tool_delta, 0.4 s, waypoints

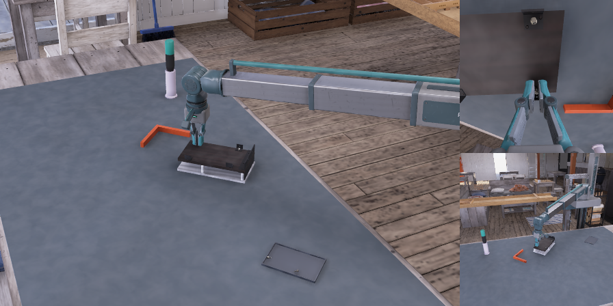R -83 1031 1705, 2 100 8, -96 -1 29, 6. Base. Camera 1097, 1 54 84, 100 -2 0

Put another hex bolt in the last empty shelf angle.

R499500504499501499497 B500499500
